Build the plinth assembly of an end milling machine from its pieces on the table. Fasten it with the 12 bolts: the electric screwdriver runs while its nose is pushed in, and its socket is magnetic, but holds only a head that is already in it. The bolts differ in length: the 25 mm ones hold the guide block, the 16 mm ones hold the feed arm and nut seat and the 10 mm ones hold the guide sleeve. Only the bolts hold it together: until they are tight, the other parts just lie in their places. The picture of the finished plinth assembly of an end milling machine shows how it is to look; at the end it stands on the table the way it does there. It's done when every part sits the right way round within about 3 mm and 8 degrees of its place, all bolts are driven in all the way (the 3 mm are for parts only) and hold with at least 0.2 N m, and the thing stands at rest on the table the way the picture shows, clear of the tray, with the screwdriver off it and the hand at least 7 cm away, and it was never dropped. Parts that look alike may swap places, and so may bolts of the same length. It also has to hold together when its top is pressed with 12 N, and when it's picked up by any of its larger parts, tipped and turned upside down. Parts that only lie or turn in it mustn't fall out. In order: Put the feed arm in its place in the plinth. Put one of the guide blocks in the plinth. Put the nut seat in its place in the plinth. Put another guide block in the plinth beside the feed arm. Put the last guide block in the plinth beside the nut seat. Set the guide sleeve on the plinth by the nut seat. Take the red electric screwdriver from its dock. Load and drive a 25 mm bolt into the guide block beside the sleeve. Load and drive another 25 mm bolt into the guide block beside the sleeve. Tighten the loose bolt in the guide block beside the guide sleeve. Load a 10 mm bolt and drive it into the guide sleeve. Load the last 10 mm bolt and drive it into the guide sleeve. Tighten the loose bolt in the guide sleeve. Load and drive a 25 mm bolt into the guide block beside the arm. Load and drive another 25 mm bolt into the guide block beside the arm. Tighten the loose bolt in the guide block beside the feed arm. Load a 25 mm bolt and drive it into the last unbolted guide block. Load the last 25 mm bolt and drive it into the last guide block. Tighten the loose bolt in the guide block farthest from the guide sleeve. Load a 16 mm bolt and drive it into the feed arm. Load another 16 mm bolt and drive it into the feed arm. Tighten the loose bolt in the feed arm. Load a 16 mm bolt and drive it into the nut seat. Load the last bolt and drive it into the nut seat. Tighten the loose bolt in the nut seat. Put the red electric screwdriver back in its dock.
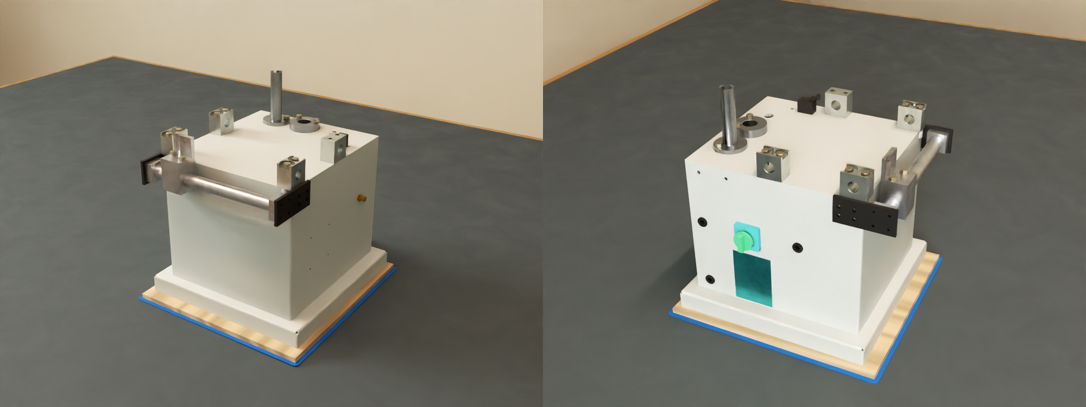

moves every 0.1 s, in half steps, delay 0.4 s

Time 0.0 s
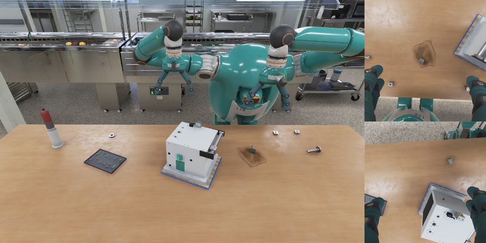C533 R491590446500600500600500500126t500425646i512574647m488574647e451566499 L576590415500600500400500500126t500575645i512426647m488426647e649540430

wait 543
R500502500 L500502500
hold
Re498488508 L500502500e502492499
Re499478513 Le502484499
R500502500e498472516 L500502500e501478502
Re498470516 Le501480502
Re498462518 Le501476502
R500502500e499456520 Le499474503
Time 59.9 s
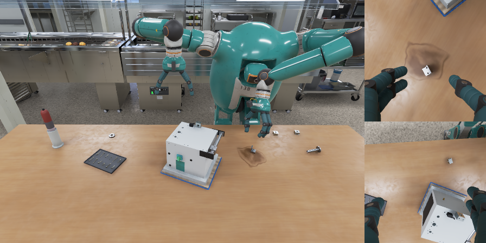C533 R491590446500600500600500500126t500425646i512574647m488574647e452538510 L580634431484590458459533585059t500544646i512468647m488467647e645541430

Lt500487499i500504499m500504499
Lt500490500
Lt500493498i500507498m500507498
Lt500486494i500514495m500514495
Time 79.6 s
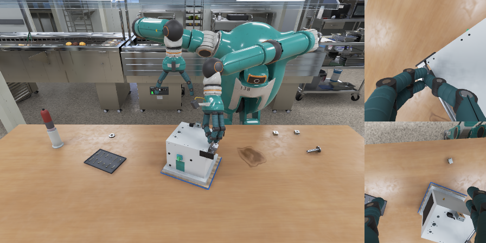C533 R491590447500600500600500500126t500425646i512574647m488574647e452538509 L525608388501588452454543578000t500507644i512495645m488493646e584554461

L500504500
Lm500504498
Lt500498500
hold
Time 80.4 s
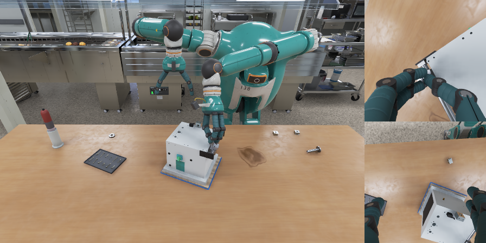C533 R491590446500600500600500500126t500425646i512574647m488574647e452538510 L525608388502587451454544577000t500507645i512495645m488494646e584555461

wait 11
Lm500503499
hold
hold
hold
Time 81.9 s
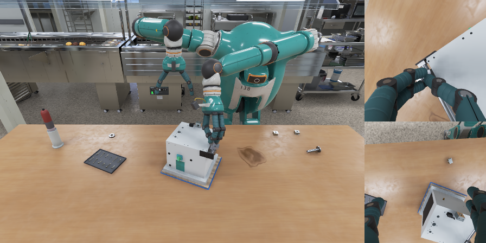C533 R491590446500600500600500500126t500425646i512574647m488574647e452538510 L525608388502587451454544577000t500507645i512495646m488494646e584555461

hold
hold
hold
hold
hold
hold
Lt500497499
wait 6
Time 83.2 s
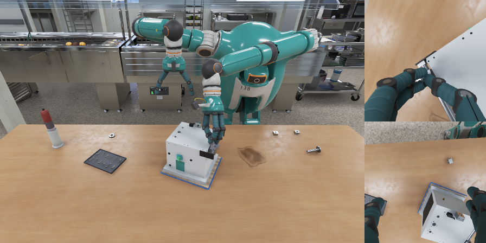C533 R491590446500600500600500500126t500425646i512574647m488574647e452538510 L525608388502587451454544577000t500506645i512495646m488493646e584555461

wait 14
L500500500500502500500e508492490
L499500498e512486482
L501498497501504502500e517484479
L501500497500506500500
L499494498500506500500
L500504500500506500500
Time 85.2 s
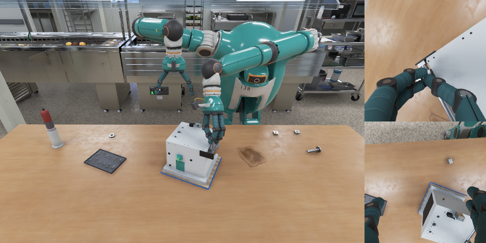C533 R491590446500600500600500500126t500425646i512574647m488574647e452537510 L525609388501587451454544577000t500506645i512495646m488493646e585554461

hold
L502500496500502500500
hold
hold
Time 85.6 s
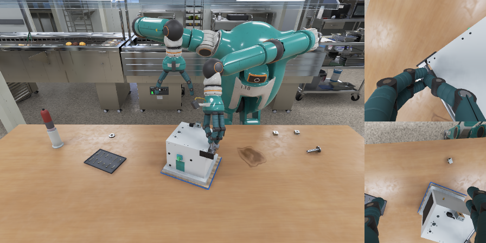C533 R491590446500600500600500500126t500425646i512574647m488574647e452537510 L525608388499588452457543579000t500506645i512495646m488493646e588551456

hold
hold
hold
hold
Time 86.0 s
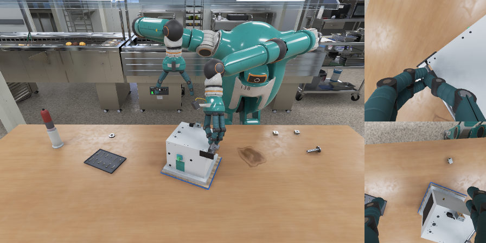C533 R491590446500600500600500500126t500425646i512574647m488574647e452537510 L525608387499587451458544580000t500506645i512495646m488493646e589551455

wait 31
Lm500503499
hold
hold
hold
hold
hold
hold
hold
hold
hold
hold
hold
hold
hold
L501500502
hold
L502498499
L502498499
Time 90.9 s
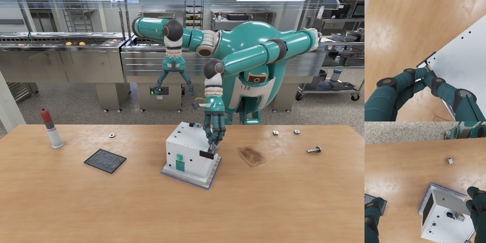C533 R491590446500600500600500500126t500425646i512574647m488574647e452537510 L525608387499587451458544580000t500506645i512495646m488493646e589551456

hold
hold
L500502500
hold
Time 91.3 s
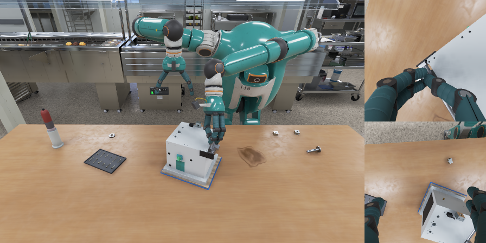C533 R491590446500600500600500500126t500425646i512574647m488574647e452537510 L526608387499587451458544580000t500506645i512495646m488493646e590550455

hold
hold
hold
hold
hold
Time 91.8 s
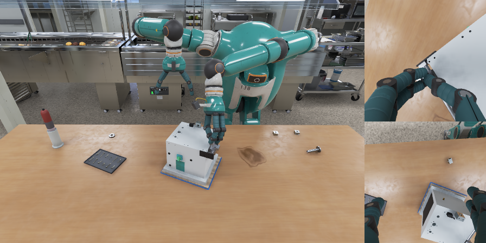C533 R491590446500600500600500500126t500425646i512574647m488574647e452537510 L526608387499587451458544580000t500506645i512495646m488493646e590550455

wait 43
Lt500498499m500502499
Lt500499500m500501500
Lt500501500i500499500m500499500
Lt500503500i500497500m500498500
Lt500504500i500496500m500496500
Lt500505500i500495500m500495500
Lt500505500i500494501
Lt500504500
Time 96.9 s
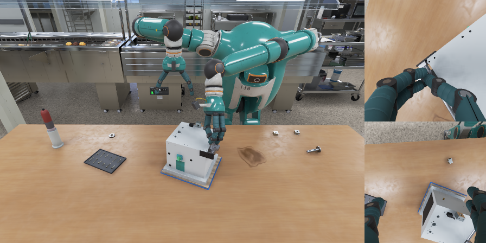C533 R491590446500600500600500500126t500425646i512574647m488574647e452537510 L526608387499587451458544580000t500507645i512495646m488492647e590550455

hold
hold
Li500499500
hold
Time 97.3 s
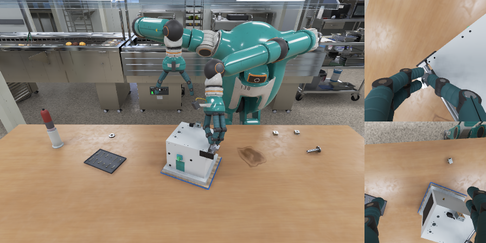C533 R491590446500600500600500500126t500425646i512574647m488574647e452537510 L526608387499587451458544580007t500512645i512489646m488487647e590550455

Li500499500
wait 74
L499502498
L499504498
hold
hold
Lt500496500i500505500m500505500
hold
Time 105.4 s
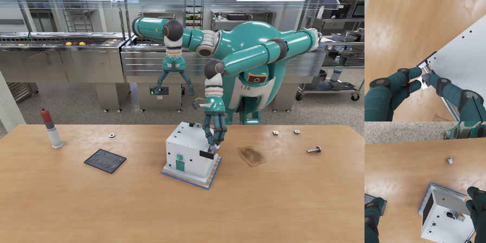C533 R491590446500600500600500500126t500425646i512574647m488574647e452537510 L526609387499587452458543580010t500514645i512487646m488487647e589551455

Lt500496500m500505500
Lt500496500i500505500m500505500
Lt500496500i500505500m500505500
Lt500496501
Lt500499499i500501499m500502498
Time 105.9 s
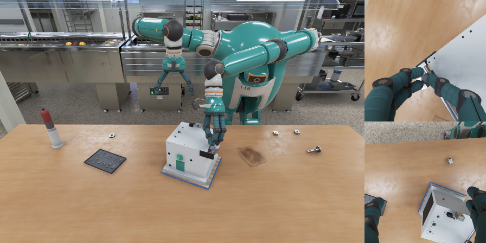C533 R491590446500600500600500500126t500425646i512574647m488574647e452537510 L526609387499587451458544580003t500510645i512491647m488491647e589551455

Lt500498498i500501499m500504498
Li500500499
Lt500495498i500501500m500506498
hold
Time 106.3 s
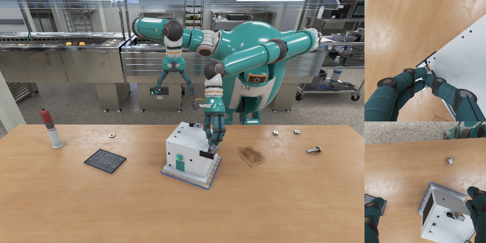C533 R491590446500600500600500500126t500425646i512574647m488574647e452537510 L526609387499587451458544580000t500507646i512495646m488493647e589551455

Lt500496499
Li500502499
hold
hold
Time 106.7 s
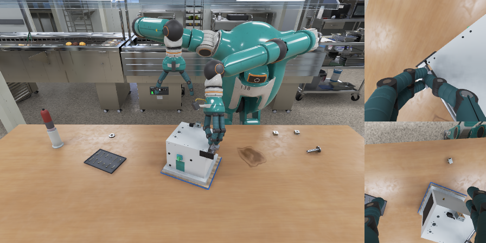C533 R491590446500600500600500500126t500425646i512574647m488574647e452537510 L526609387499587451458544580000t500507645i512495646m488494647e589551455

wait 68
L498500501
hold
L497500502500502500500
L497500502
L497500502500502500500
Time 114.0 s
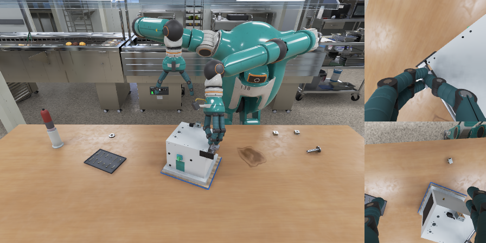C533 R491590446500600500600500500126t500425646i512574647m488574647e452537510 L526609387499587451458544580000t500507645i512496645m488494647e589551455

L497500502500502500500
L497498502500502500500
L498498501500502500500
L497500499500502500500
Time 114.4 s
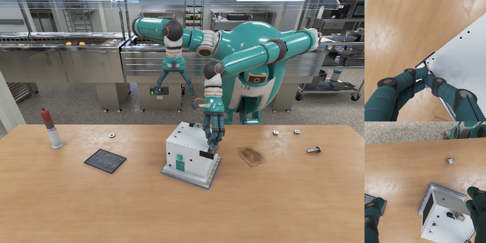C533 R491590446500600500600500500126t500425646i512574647m488574647e452537510 L525609387498587451459544580000t500507645i512496645m488494647e589551456

L497500499500502500500
L497500502
L498500501
L498502501
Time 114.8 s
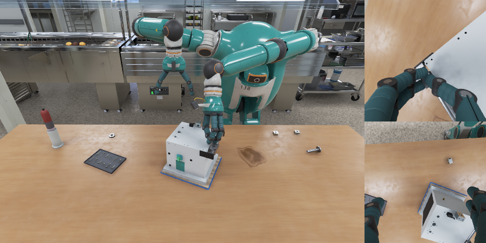C533 R491590446500600500600500500126t500425646i512574647m488574647e452537510 L524609388497587451461544581000t500507645i512496645m488494647e589551456

hold
hold
hold
hold
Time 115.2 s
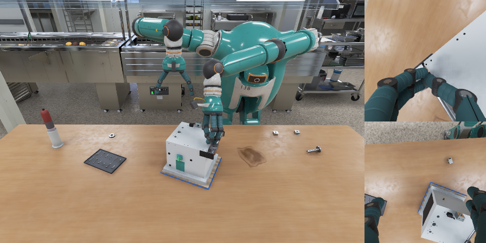C533 R491590446500600500600500500126t500425646i512574647m488574647e452537510 L524609388497587451461544581000t500507645i512496645m488494647e588551456

hold
hold
hold
hold
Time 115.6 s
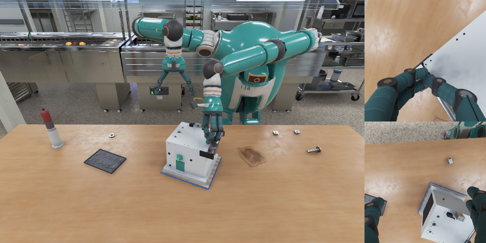C533 R491590446500600500600500500126t500425646i512574647m488574647e452537510 L524609388497587451461544581000t500507645i512496645m488494647e588551456

Lm500505499
hold
hold
Lm500505498
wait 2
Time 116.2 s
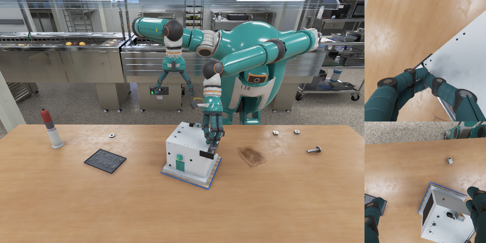C533 R491590446500600500600500500126t500425646i512574647m488574647e452537510 L524609388497587451461544581000t500507645i512496645m488493647e588551456

hold
hold
hold
hold
hold
hold
hold
hold
hold
Lm500506498
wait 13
Lm500506497
hold
hold
hold
hold
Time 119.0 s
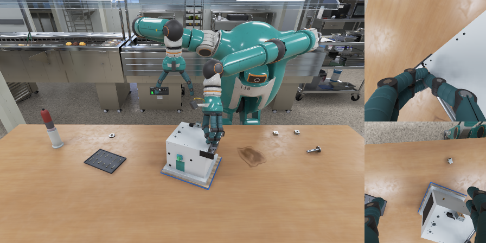C533 R491590446500600500600500500126t500425646i512574647m488574647e452537510 L524609388497587451461544581000t500507645i512496645m488494647e588551456

hold
hold
hold
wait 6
L498500501
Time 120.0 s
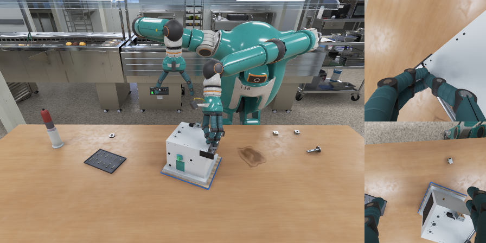C533 R491590446500600500600500500126t500425646i512574647m488574647e452537510 L524609388497587451461544581000t500507645i512496645m488494647e588551456

L499498503500498500500
hold
L500500500
L499502498
hold
L498504501
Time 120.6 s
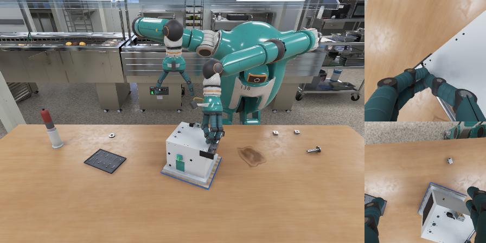C533 R491590446500600500600500500126t500425646i512574647m488574647e452537510 L524609388498587451460544581000t500507645i512496645m488494647e588551457

hold
hold
hold
Lt500497499
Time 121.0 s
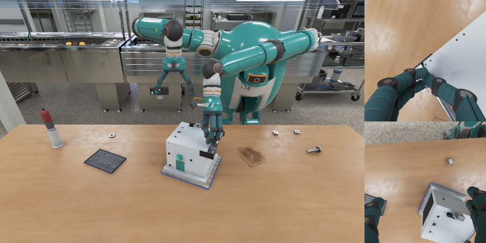C533 R491590446500600500600500500126t500425646i512574647m488574647e452537510 L524609388498587451460544581000t500507645i512496645m488494647e588552457

hold
hold
hold
hold
hold
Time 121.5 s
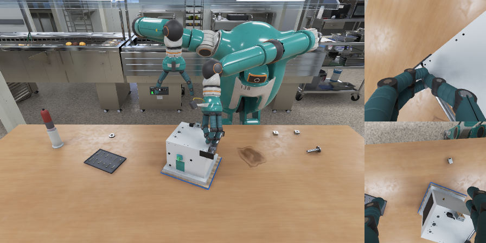C533 R491590446500600500600500500126t500425646i512574647m488574647e452537510 L524609388498587451460544581000t500507645i512496645m488494647e587552457

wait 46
L499500498
L499500498500502500500
L499500498
L499498496
Le499502498
L497500499
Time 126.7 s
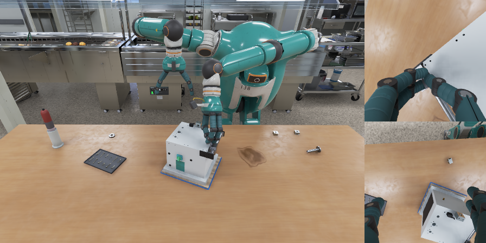C533 R491590446500600500600500500126t500425646i512574647m488574647e452537510 L523609388497587451461544581000t500507645i512496645m488494647e587553458

hold
L499498498
L500502500
L500504500
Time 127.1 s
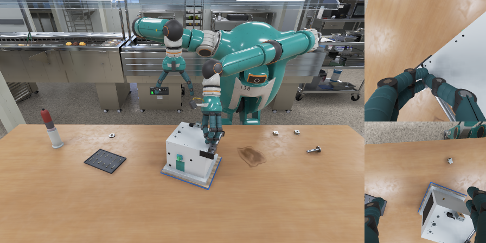C533 R491590446500600500600500500126t500425646i512574647m488574647e452538509 L523609388497587452461544581000t500507645i512496645m488494647e586554458

L500504500
hold
hold
hold
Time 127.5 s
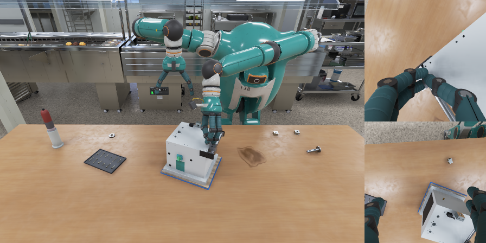C533 R491590446500600500600500500126t500425646i512574647m488574647e452538510 L523609388497587451461544581000t500507645i512496645m488494647e586554459

hold
hold
hold
L500502500
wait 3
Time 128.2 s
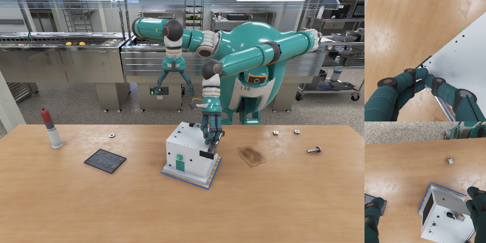C533 R491590446500600500600500500126t500425646i512574647m488574647e452538509 L523609388497587451461544581000t500507645i512496645m488494647e585554459

hold
hold
hold
hold
hold
hold
hold
hold
hold
hold
hold
hold
hold
hold
hold
hold
hold
hold
hold
hold
hold
hold
hold
hold
hold
hold
Lm500505498
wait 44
L498500501
L498500501500498500500e492506510
L498502501
L498500501498498501500
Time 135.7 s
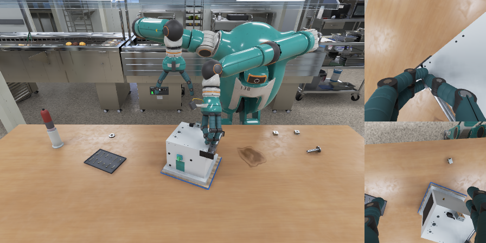C533 R491590446500600500600500500126t500425646i512574647m488574647e452538509 L523609388497587451461544581000t500507645i512496645m488494647e586554459

L499500503e499500503
hold
hold
hold
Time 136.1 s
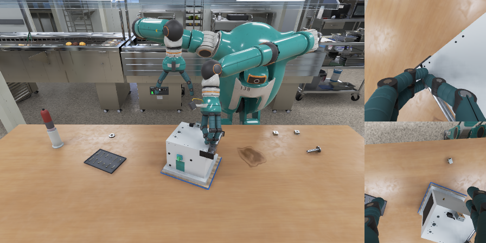C533 R491590446500600500600500500126t500425646i512574647m488574647e452539509 L523609388498587451460544580000t500507645i512496645m488494647e584555461

hold
hold
hold
hold
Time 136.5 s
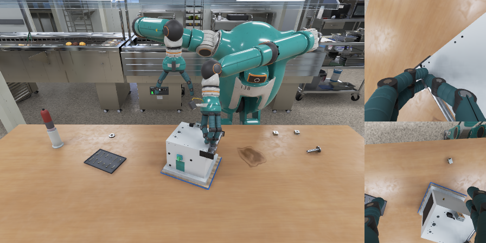C533 R491590446500600500600500500126t500425646i512574647m488574647e452537510 L523609388497587451460544580000t500507645i512496645m488494647e584555461

hold
hold
hold
hold
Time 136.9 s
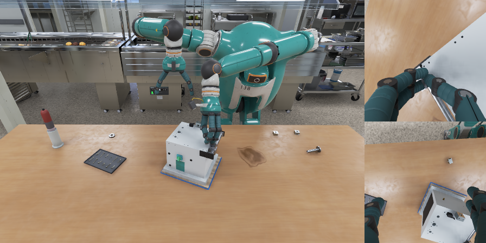C533 R491590446500600500600500500126t500425646i512574647m488574647e452537510 L523609388497587451460544580000t500507645i512496645m488494647e584555461

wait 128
Lm500506498
hold
hold
hold
hold
hold
hold
L500500500e506496491
L502498499e512490482
L502496499502500503500
L503496498502500506500
L503496498501500509500
